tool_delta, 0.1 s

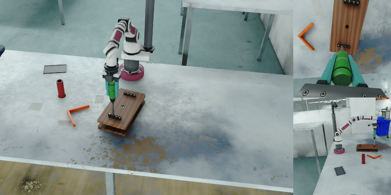R -133 965 1255, 0 100 0, 96 0 -27, 33. Camera 1191, 2 62 79, 100 -4 0

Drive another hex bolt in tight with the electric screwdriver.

R500500504500500500467
